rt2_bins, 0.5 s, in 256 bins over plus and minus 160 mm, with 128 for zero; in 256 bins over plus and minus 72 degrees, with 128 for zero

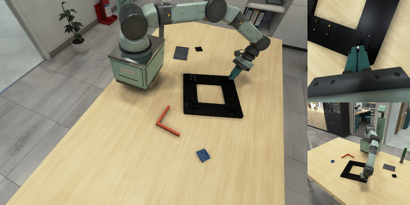R 507 202 47, -27 -39 -88, -75 66 -6, 6. Camera 394 -654 743, -26 55 -79, 91 42 -1

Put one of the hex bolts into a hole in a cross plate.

0 128 128 124 128 127 128 246
